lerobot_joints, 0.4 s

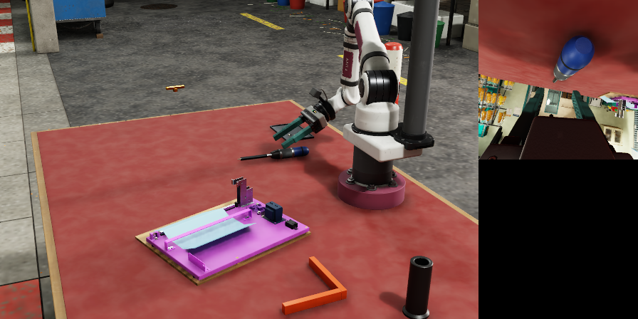R joints 108 53 119 48 77 -20, 115 -313 819, 88 -1 -47, -4 99 -10, 46. Camera 795 1218 1456, -31 -87 -38, -94 34 -2
{"j1.pos": 107.6, "j2.pos": 53.1, "j3.pos": 119.3, "j4.pos": 47.6, "j5.pos": 76.6, "j6.pos": -19.9, "grip.pos": 58}

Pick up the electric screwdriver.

{"j1.pos": 109.4, "j2.pos": 54.0, "j3.pos": 121.0, "j4.pos": 50.7, "j5.pos": 74.7, "j6.pos": -15.4, "grip.pos": 58}
